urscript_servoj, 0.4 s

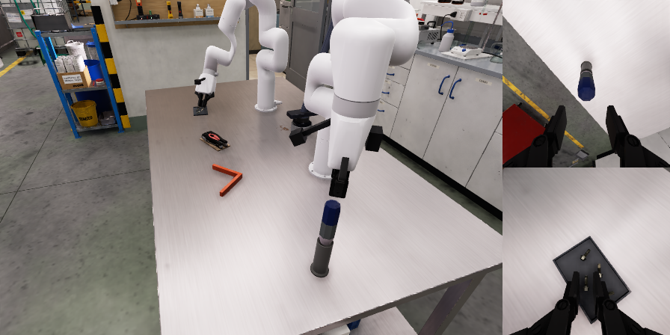R joints 23 1 -50 155 72 38 41, 404 -411 47, 40 44 -81, 74 -67 0, 18. L joints -22 -3 -35 109 -2 74 88, 303 728 296, 0 0 -100, -58 -82 0, 54. Camera 621 1123 645, -26 -79 -56, -95 31 0
servoj([0.3960, 0.0245, -0.8650, 2.6995, 1.2528, 0.6645, 0.7160]) # right
rq_move(203) # right
servoj([-0.3926, -0.0569, -0.6127, 1.8981, -0.0369, 1.2887, 1.5339]) # left
rq_move(100) # left

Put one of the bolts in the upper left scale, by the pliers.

servoj([0.3908, 0.0639, -0.8623, 2.6908, 1.2938, 0.6864, 0.6772]) # right
